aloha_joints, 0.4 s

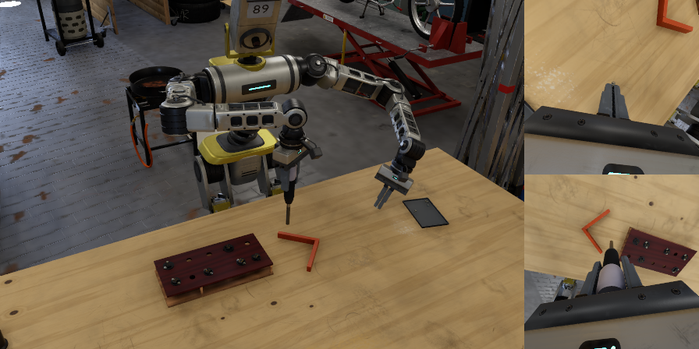R joints 103 23 -93 93 -78 92 40, 446 -62 1033, -1 -1 -100, 50 -87 0, 34. L joints 43 65 -58 94 -81 69 -33, 419 286 833, 0 -47 -88, -77 -56 30, 2. Torso joints 418. Base. Camera 1428 -606 1794, -76 36 -55, 42 91 0
[0.755, 1.141, -1.017, 1.637, -1.422, 1.206, -0.579, 0.02, 1.796, 0.406, -1.629, 1.617, -1.360, 1.606, 0.690, 0.31, 0.418, 0.000, 0.000, 0.000]

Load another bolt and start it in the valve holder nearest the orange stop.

[0.718, 0.991, -1.013, 1.641, -1.290, 1.072, -0.774, 0.02, 1.793, 0.411, -1.631, 1.636, -1.365, 1.598, 0.702, 0.22, 0.424, 0.000, 0.000, 0.000]
